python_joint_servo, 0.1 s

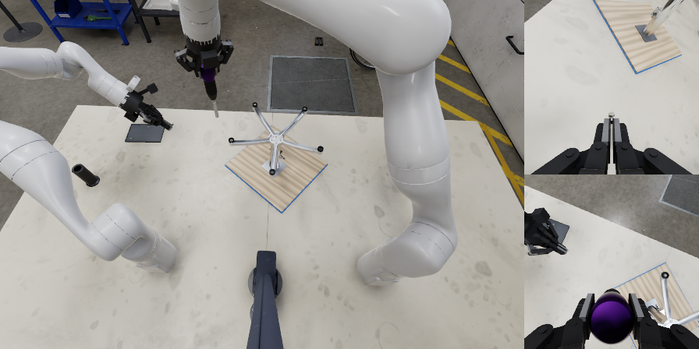R joints 44 37 -35 46 35 85 136, 454 176 1165, 34 16 -93, 41 -91 -1, 36. L joints -54 57 -45 84 -3 72 81, 495 388 898, -11 -69 -71, -86 -30 42, 2. Camera -93 4 1570, 51 3 -86, 6 -100 0
right.servo_j([0.765, 0.638, -0.604, 0.810, 0.613, 1.486, 2.375])
right.gripper.move(0.036)
left.servo_j([-0.942, 0.988, -0.786, 1.467, -0.052, 1.256, 1.414])
left.gripper.move(0.002)

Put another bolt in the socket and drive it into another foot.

right.servo_j([0.788, 0.647, -0.607, 0.805, 0.618, 1.482, 2.378])
right.gripper.move(0.027)
left.servo_j([-0.993, 1.070, -0.903, 1.510, -0.107, 1.276, 1.583])
left.gripper.move(0.000)
